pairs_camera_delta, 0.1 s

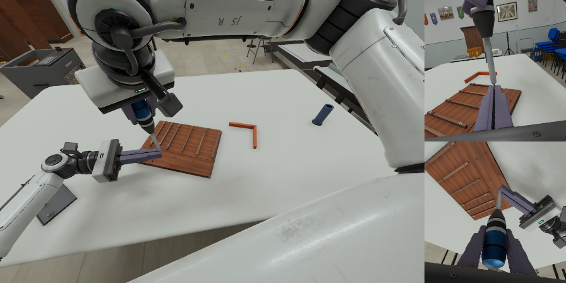R -178 -67 361, -35 22 91, -76 50 -41, 37. L -181 40 472, 96 -12 27, 26 74 -62, 2. Base. Head -20 50. Camera 491, 0 -64 -77

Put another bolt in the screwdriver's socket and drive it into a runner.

R: position x=-1 y=+1 z=-1 rotation rx=+0.0 ry=-5.8 rz=-6.9 grip=-10 | L: position x=+0 y=-1 z=-1 rotation rx=+0.1 ry=+0.2 rz=-0.1 grip=-2 | base forward=+0 left=+0 turn_left=+0.0
